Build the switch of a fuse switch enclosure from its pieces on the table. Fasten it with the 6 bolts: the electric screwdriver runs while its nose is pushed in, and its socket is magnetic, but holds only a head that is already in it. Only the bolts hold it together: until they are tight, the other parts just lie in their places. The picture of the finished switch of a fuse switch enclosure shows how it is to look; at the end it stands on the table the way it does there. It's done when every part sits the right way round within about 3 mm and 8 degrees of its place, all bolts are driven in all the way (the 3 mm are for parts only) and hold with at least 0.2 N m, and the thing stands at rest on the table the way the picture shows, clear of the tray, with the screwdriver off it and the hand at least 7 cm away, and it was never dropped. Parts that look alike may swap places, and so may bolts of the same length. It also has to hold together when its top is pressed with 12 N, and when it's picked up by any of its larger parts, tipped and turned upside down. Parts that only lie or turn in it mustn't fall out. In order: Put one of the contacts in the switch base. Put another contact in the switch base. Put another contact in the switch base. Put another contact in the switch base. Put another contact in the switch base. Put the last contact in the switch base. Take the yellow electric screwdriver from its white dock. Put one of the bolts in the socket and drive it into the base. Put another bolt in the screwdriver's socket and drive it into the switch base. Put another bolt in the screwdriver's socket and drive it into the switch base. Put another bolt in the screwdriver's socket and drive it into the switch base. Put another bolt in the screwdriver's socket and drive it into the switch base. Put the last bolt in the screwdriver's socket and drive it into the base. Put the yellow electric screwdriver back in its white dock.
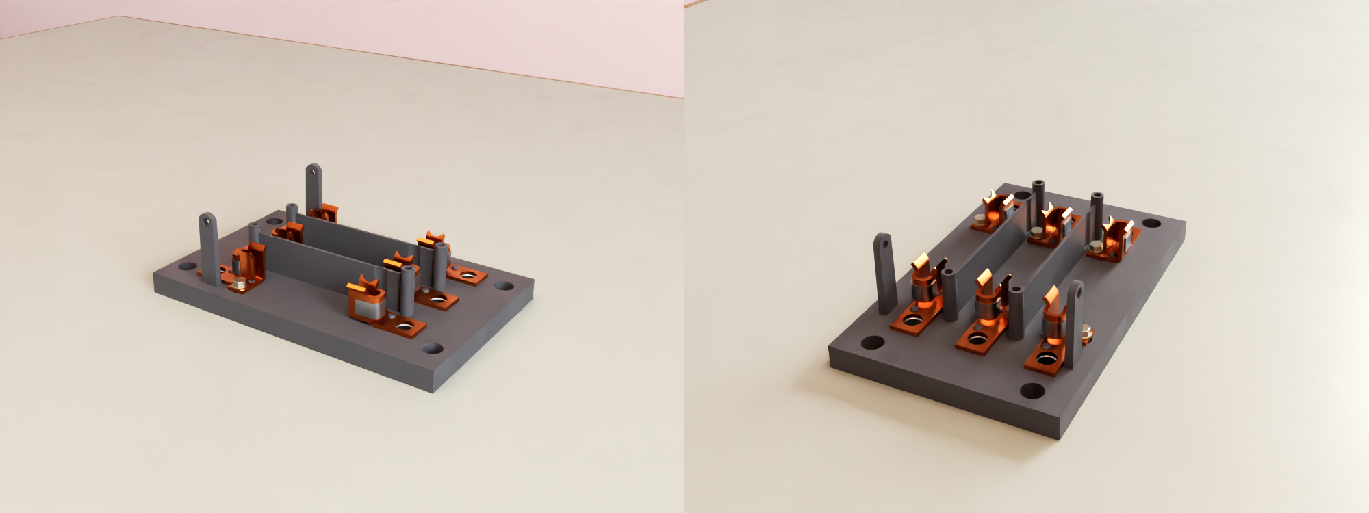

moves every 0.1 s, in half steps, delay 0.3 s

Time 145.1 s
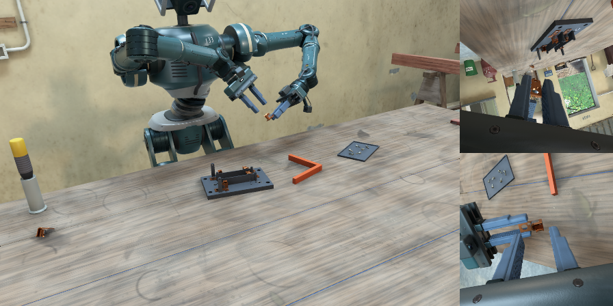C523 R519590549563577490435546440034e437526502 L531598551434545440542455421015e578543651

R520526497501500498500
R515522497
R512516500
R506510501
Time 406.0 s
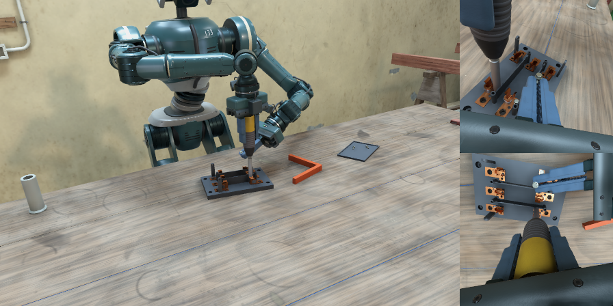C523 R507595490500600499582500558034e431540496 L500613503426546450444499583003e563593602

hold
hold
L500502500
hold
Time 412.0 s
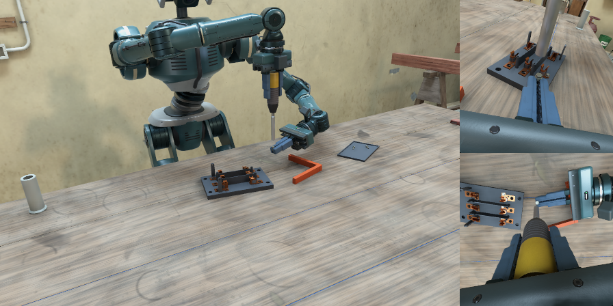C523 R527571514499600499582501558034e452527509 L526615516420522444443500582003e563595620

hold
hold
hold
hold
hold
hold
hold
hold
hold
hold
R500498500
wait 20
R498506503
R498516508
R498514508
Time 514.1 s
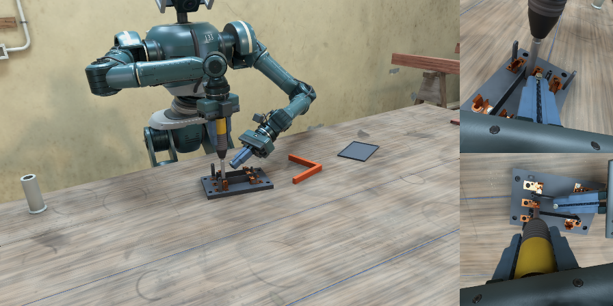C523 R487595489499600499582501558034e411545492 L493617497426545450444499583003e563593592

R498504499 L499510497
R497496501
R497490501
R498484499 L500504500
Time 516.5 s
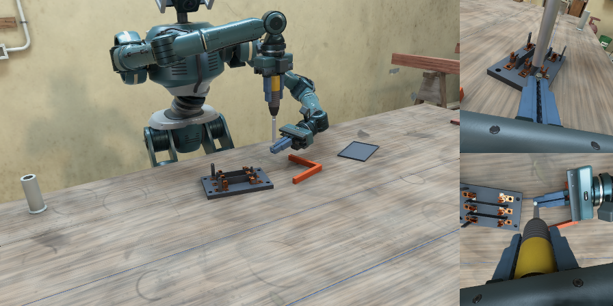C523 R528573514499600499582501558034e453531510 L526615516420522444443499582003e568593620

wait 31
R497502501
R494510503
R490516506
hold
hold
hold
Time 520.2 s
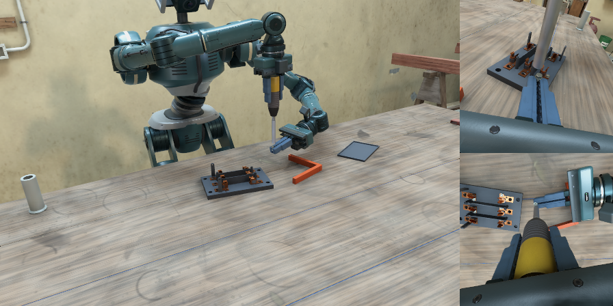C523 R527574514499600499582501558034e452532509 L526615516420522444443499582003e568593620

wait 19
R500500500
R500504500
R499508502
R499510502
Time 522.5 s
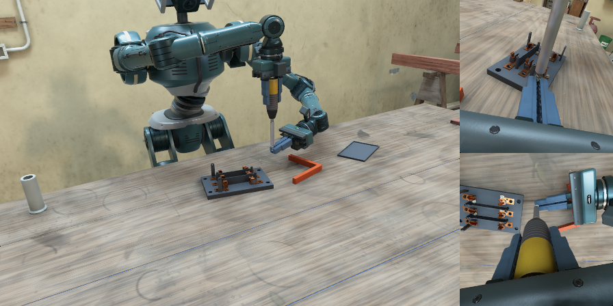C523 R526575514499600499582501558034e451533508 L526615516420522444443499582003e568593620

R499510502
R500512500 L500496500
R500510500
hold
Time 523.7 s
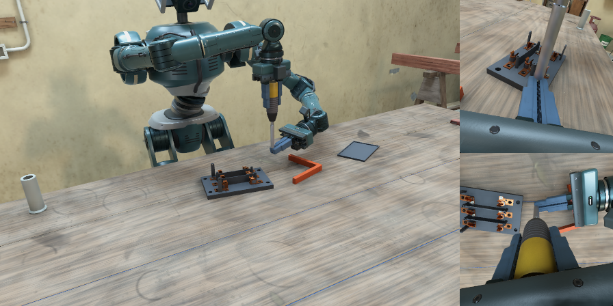C523 R526577515500600499582501558034e451534508 L526615516420522444443499582002e568593620

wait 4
R498498499
hold
hold
hold
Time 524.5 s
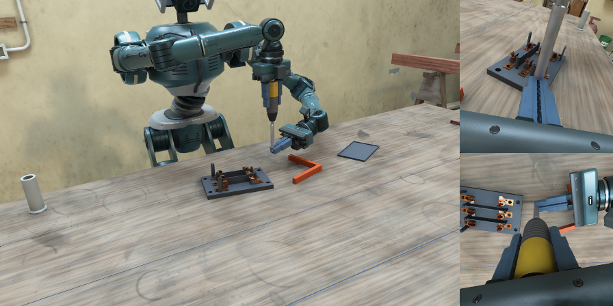C523 R526577515500600499582501558034e451534508 L526615516420522444443499582002e568593620

hold
hold
hold
hold
R499498502
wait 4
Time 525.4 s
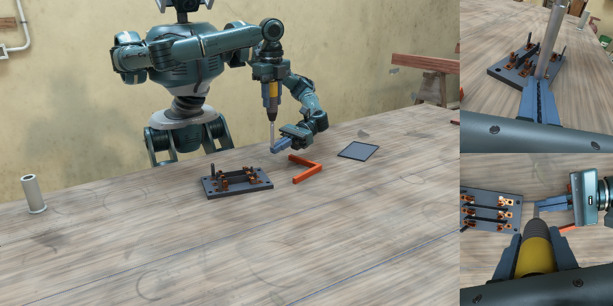C523 R526577515500600500582500558034e451534508 L526615516420522444443499582002e568593620

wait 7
L500500500500500500515
L500500500500500500511
hold
hold
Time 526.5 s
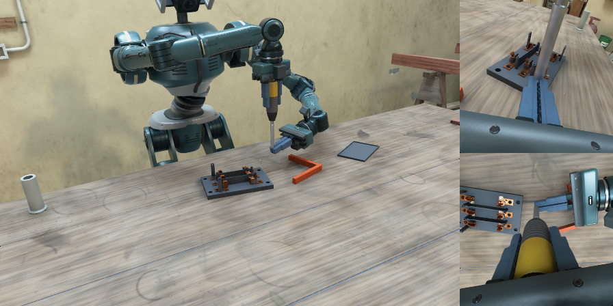C523 R526577515500600499582501558034e451534508 L526615516420522444443499582003e568593620

R500496500
R502484501
R502472501 L500500500500500500506
R502470501
R500474500
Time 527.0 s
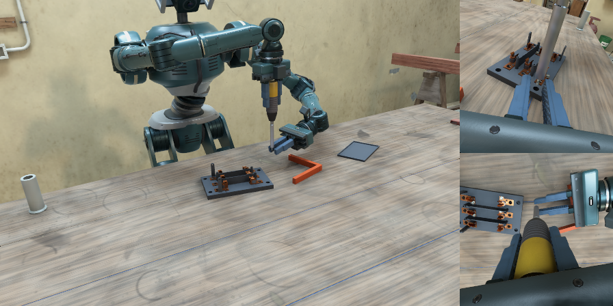C523 R526577515499600499582501558034e451534508 L526615516420522444443499582017e568593620

R499482502
hold
R500498500
hold
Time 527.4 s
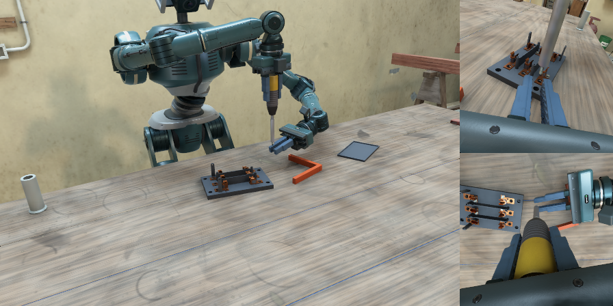C523 R526572515499600499582501558034e452531509 L526615516420522444443499582013e568593620

hold
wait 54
R496498495 L505498503
R480498482 L516496512
R464500466 L529494518
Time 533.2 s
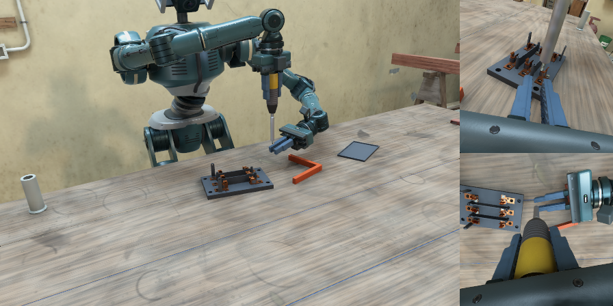C523 R526571515499600499582501558034e452531509 L526615516420522444443499582013e568593620

R447502452 L531492522
R436506443 L526492519
R430508437 L513494510
R429508435
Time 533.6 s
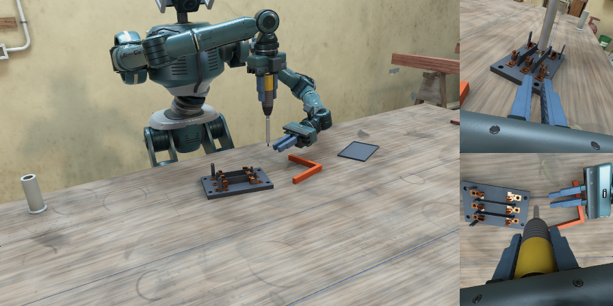C523 R521572510500600499582501558034e448531506 L530614518420522444443499582013e569592622

R427508434 L500502500
R425508433
R425506433
R434508438
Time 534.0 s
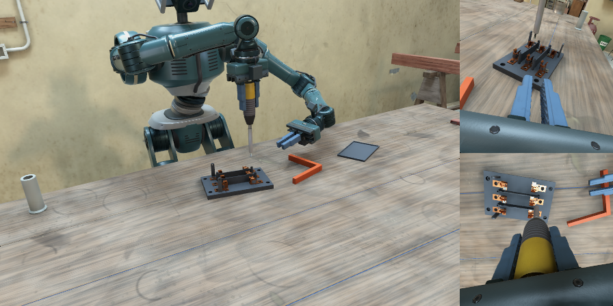C523 R506574496500600499582501558034e433533498 L533613520420522444443499582013e570590624

R449522453
R465534469
R483540486
R496534495
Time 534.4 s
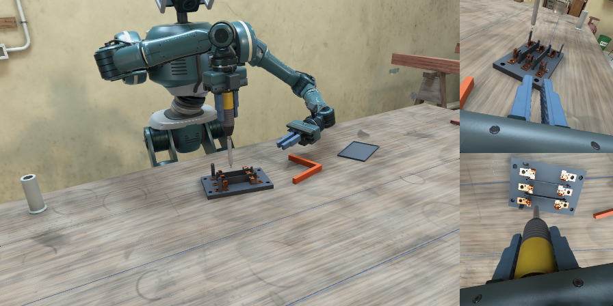C523 R491576482500600499582501558034e419535493 L533613520420522444443499582013e570590624

R502520501
hold
hold
hold
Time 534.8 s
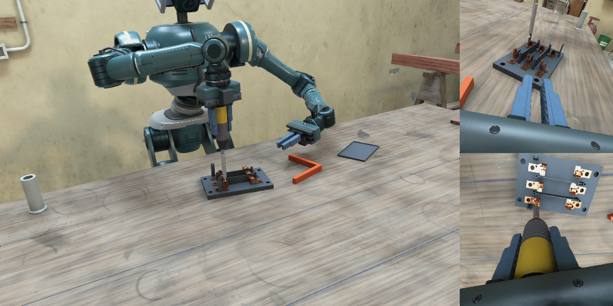C523 R488584480499600500582501558034e414540492 L533613520420522444443499582013e570590624

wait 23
R501506498
R502516497
R504520497
R503518499
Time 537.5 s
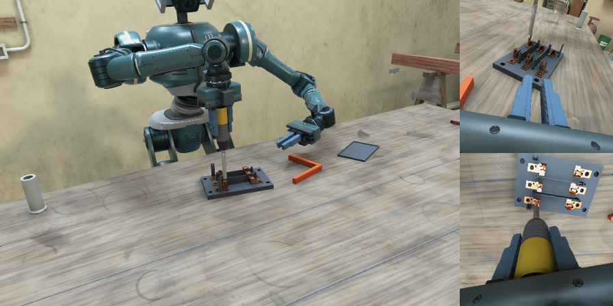C523 R488585480499600499582501558034e414540492 L533613520420522444443499582013e570590624

R502510501
hold
R500498500
hold
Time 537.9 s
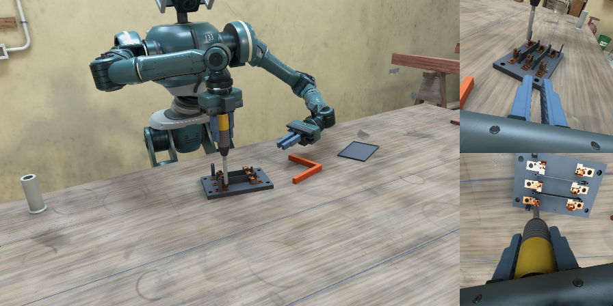C523 R489589479499600500582501558034e414542492 L533613520420522444443499582013e570590624

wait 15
R501500503
R501502503
R500502500
R500502500
hold
R500500500
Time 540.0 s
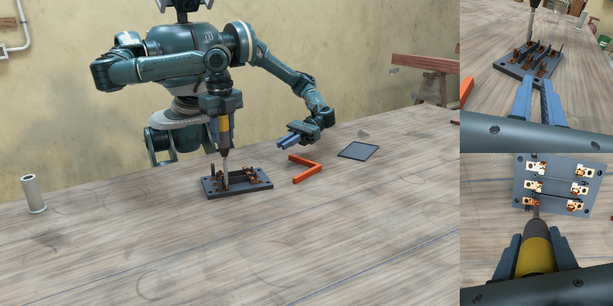C523 R489590479499600499582501558034e414542492 L533613520420522444443499582013e570590624

hold
hold
hold
hold
R499500502
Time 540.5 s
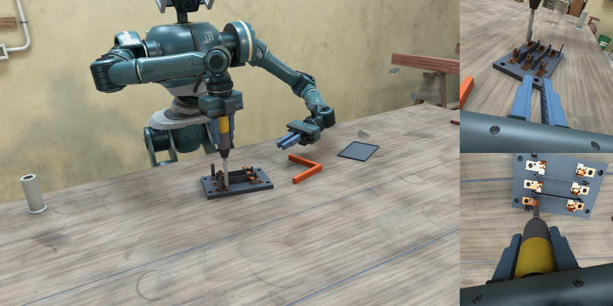C523 R489590479499600499582501558034e414543492 L533613520420522444443499582013e570590624

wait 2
R500500500
hold
R500500500
R500500500
hold
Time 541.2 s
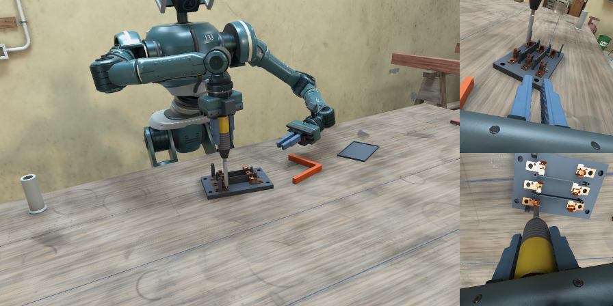C523 R489591479499600499582501558034e414543492 L533613520420522444443499582013e570590624

R500500500
hold
R500500500
R500500500
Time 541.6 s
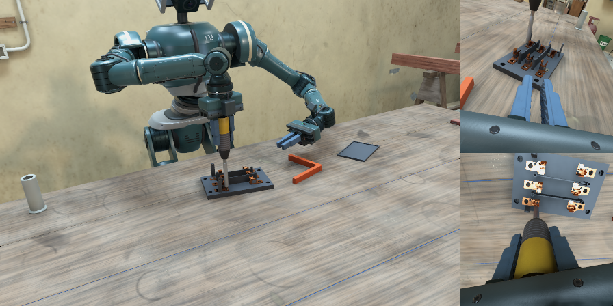C523 R489591479499600500582501558034e414543492 L533613520420522444443499582013e570590624

R500500500
hold
R500500500
hold
R500500500
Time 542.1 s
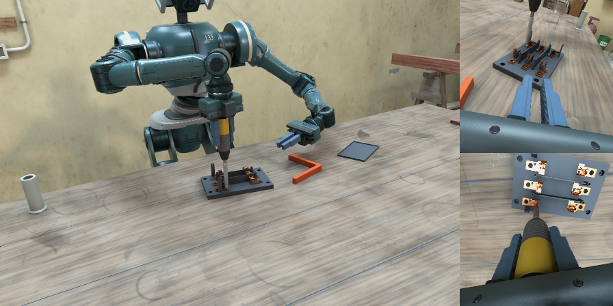C523 R489592479499600500582501558034e414543492 L533613520420522444443499582013e570590624

hold
R500500500
hold
R500500500
hold
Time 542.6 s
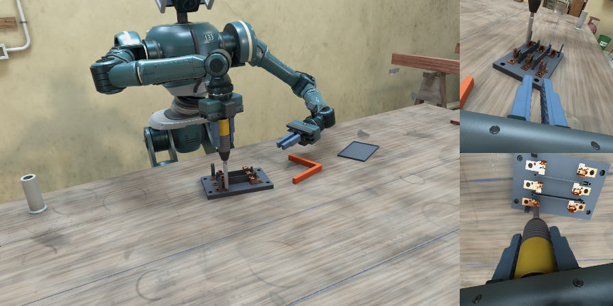C523 R489592479499600500582501558034e414544492 L533613520420522444443499582013e570590624

R500500500
hold
hold
R500502500
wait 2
R500504500
R500508500
hold
R500508500
R500508500
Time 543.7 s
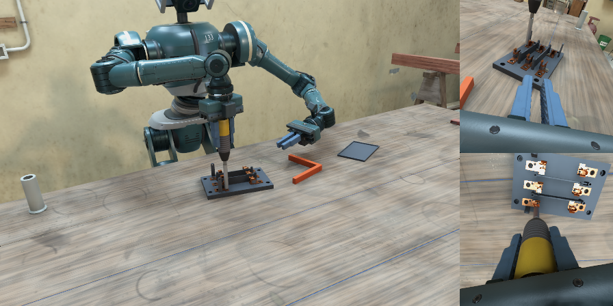C523 R489593479499600499582501558034e414544492 L533613520420522444443499582013e570590624

hold
R500510500
hold
hold
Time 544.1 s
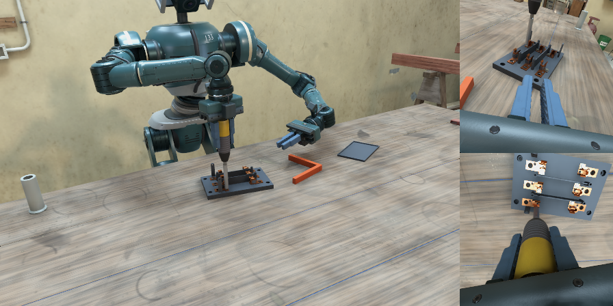C523 R489593479499600499582501558034e414544492 L533613520420522444443499582013e570590624

hold
hold
hold
hold
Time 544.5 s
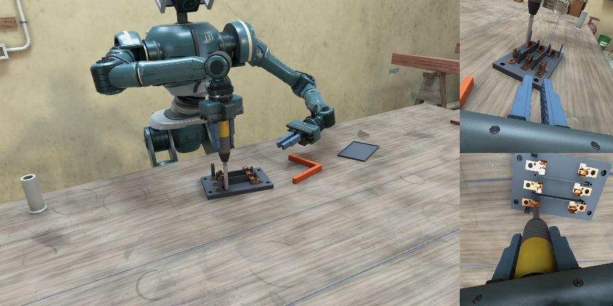C523 R489593479499600499582501558034e414544492 L533613520420522444443499582013e570590624

R500508500
R500510500
hold
hold
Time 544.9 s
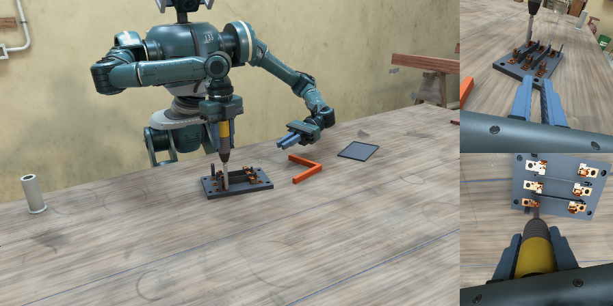C523 R489593479499600499582501558034e414544492 L533613520420522444443499582013e570590624

L496494495501500498487
L486484485503500495500
R500510500 L466478467508502491500
L444480448510502487500
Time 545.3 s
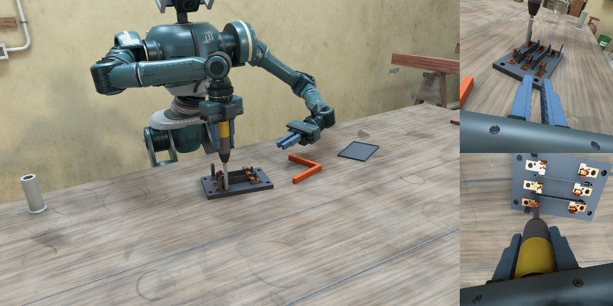C523 R489594479499600499582501558034e414545492 L533613520420522444443499582013e570590624

L433484435512500484500
L430484428513500482500
L434486430512500484500
R500510500 L438496435511500485500
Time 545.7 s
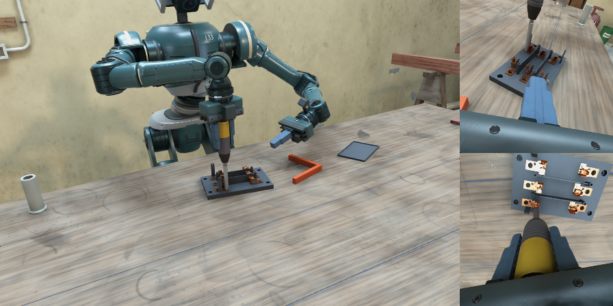C523 R489594479499600499582501558034e414545492 L524609512421531447444499583000e572589617

L444508445507500488500
L448520457503500495500
L455530466e474510460
Re497512501 L460536468
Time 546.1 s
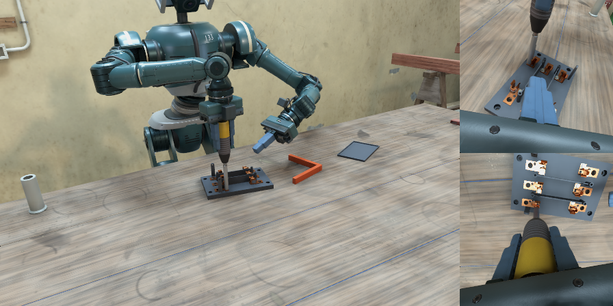C523 R489594479499600499582501558034e414545492 L509607498426545450444499583000e570587598

R500510500 L461534471
L464532478
L475524484
hold
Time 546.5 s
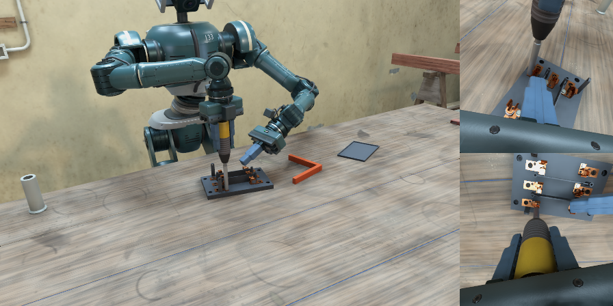C523 R489594479499600499582501558034e414545492 L500613490426546451444499583000e564589588

hold
R500510500
hold
hold
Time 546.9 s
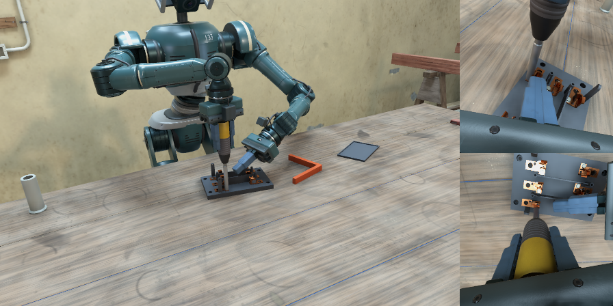C523 R489594479499600499582501558034e414546492 L495617487426546450444499583000e560591584

hold
hold
R500510500
hold
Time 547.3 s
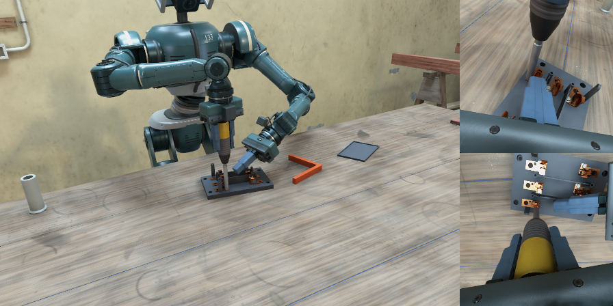C523 R489595479499600499581501558034e414546492 L495617488426546450444499583000e560591584

hold
hold
hold
hold
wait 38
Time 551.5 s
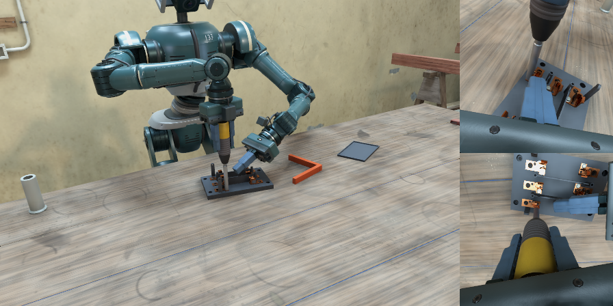C523 R489595479499600499582501558034e414546492 L495617488426546450444499583000e560591584

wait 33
L500506500
L500516500
L501522503
L502520501
R501506498 L503514499
